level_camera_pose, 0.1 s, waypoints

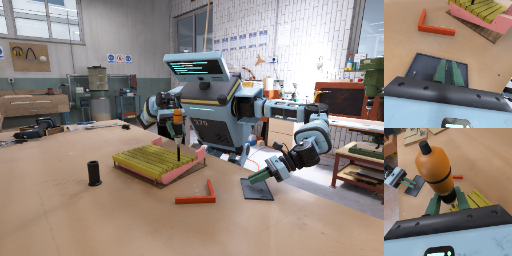R -54 206 826, 32 56 -76, -92 0 -39, 35. L 222 361 744, -86 50 7, 9 1 100, 13. Base. Camera 1153, 0 22 98, 100 0 0
R487552456532556424408500461035 L555590436414550507509501600013 B500500500

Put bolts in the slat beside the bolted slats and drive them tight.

R487552456532556423407500462000 L555590436414551507509501600013 B499500500
